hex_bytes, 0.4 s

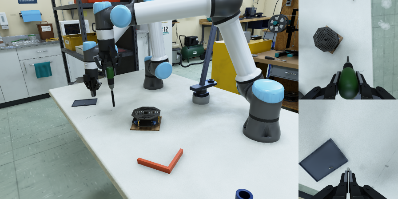R -359 451 1236, -5 100 -6, 87 1 -50, 2. L -198 262 998, 0 100 0, -88 0 -48, 36. Camera 1295, -2 38 92, 100 5 0

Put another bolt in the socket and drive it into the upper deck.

6C793B7EA7EE9E1D92FFF800800800800800800B0B
